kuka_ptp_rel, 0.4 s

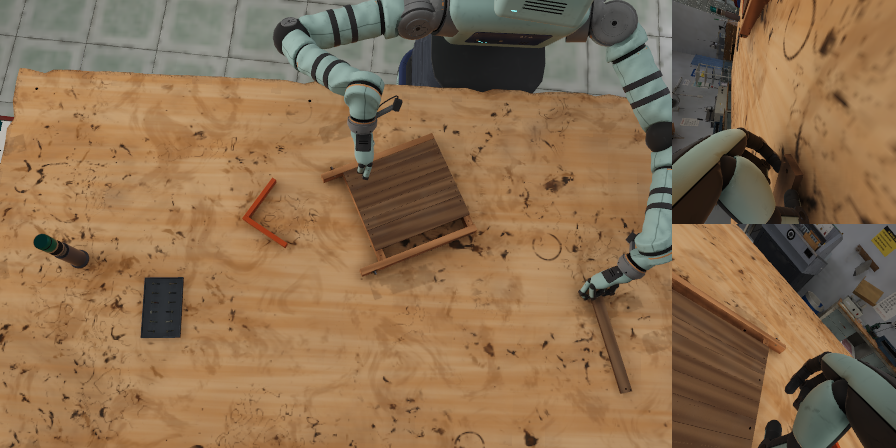R joints 35 88 14 125 110 -106 76, 507 -343 141, -1 0 -100, 100 0 -1, 20, tips 13 17 91, 14 62 91, 6 37 62. L joints 81 51 -39 58 104 -64 -56, 780 248 2, 50 13 -86, -25 97 0, 12, tips 14 -23 90, 15 -58 91, 5 -38 53. Torso joints 79. Base. Camera 1000 -395 1466, -25 -1 -97, -5 100 1

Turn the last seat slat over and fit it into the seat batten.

R: PTP_REL {A1 0.14, A2 0.11, A3 -0.02, A4 -0.06, A5 0.12, A6 -0.02, A7 0.01}
R: GRIP(20.2)
L: PTP_REL {A1 -3.01, A2 7.33, A3 -3.33, A4 15.16, A5 3.44, A6 -2.46, A7 13.61}
L: GRIP(0.0)
